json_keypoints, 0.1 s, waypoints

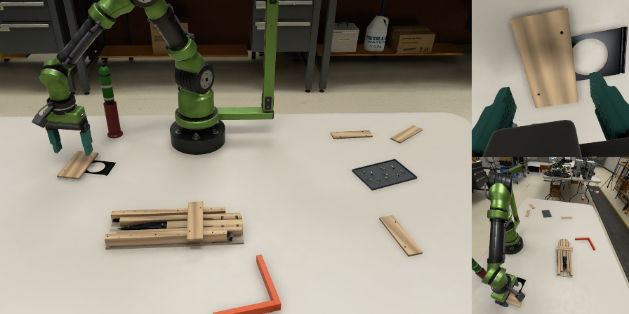R 144 -336 67, 0 0 -100, 17 98 1, 80. Camera 1177 86 723, -83 2 -56, 3 100 0
{"arm": {"points": [143.1, -336.9, 186.8, 134.8, -385.7, 66.5, 152.2, -287.0, 67.0]}}

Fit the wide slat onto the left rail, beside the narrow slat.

{"arm": {"points": [136.0, -334.7, 153.6, 128.2, -383.8, 33.4, 144.6, -284.9, 33.8]}}
